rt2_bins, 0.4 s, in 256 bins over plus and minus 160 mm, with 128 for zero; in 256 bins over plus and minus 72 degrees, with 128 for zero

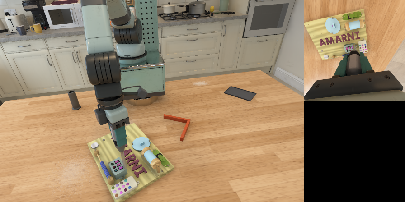R 521 -100 186, 1 -1 -100, 91 42 1, 34. Camera 945 -31 575, -84 8 -54, 13 99 -7

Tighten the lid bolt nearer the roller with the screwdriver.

0 129 128 125 128 128 128 254
